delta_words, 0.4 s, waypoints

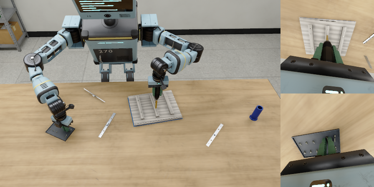R -442 1096 732, 0 100 -1, 93 0 -36, 7. L 103 926 869, 1 100 0, -100 1 -3, 29. Base. Camera 1871, 0 73 68, 100 0 0

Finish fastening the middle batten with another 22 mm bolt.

R down 2 away 1 tipaway 0 close 7 L down 1 close 29 B500500500
